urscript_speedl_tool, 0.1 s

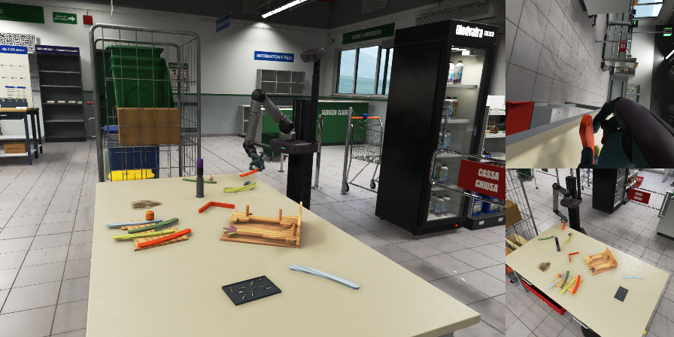R 32 529 2284, -28 65 -71, 92 -2 -38, 12, tips 17 28 107, 17 65 108, 6 45 63, -10 43 56, -22 42 51. Base. Camera 573, 1 22 98, 100 -3 0

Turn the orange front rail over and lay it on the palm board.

speedl(in_tool([0.004, -0.018, -0.010, -0.01, -0.01, 0.02]), a=5)
rq_move(255)
set_thumb([0.000, 0.000, 0.000])
set_index([0.000, 0.000, 0.000])
set_middle([0.000, 0.000, 0.000])
set_ring([0.000, 0.000, 0.000])
set_little([0.000, 0.000, 0.000])
set_base([-0.008, 0.067, -0.09])
